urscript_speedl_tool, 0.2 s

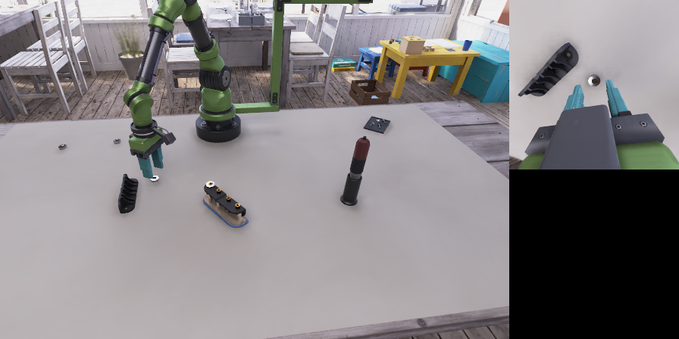R -296 561 755, -1 100 0, 32 1 95, 44. Camera 604, 1 60 80, 100 -1 0

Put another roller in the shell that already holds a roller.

speedl(in_tool([0.017, 0.001, 0.040, 0.00, -0.03, -0.03]), a=5)
rq_move(136)
